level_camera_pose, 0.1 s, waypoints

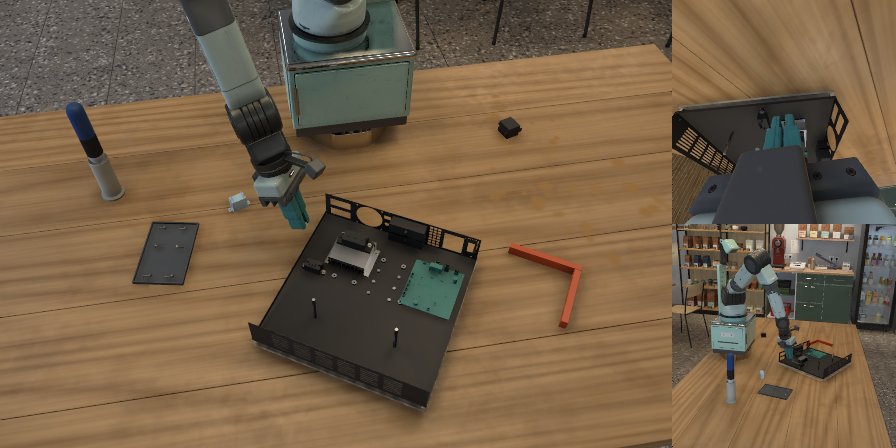R -86 804 689, 26 95 -15, 35 6 94, 6. Camera 892, -2 76 64, 100 2 0
R479701422526595485535506594006

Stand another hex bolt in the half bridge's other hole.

R491702422543589482539500592004
